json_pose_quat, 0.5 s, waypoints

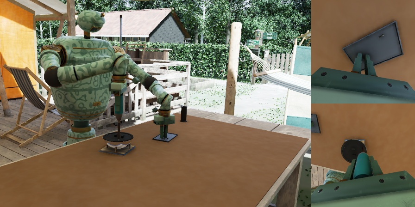R 531 -192 228, 0 0 -100, 51 -86 0, 37. L 559 131 19, 0 -1 -100, 46 89 0, 11. Base. Camera 1463 -1126 522, -60 78 -20, 79 61 3
{"right": {"position": [0.531, -0.192, 0.228], "rotation": [0.002, -0.964, -0.265, -0.001], "gripper": 0.037}, "left": {"position": [0.559, 0.131, 0.019], "rotation": [0.001, 0.238, 0.971, -0.003], "gripper": 0.011}, "base": [0.000, 0.000, 0.000]}

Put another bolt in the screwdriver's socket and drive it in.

{"right": {"position": [0.531, -0.192, 0.223], "gripper": 0.028}, "left": {"position": [0.559, 0.132, 0.016], "rotation": [0.000, 0.238, 0.971, -0.002], "gripper": 0.010}}
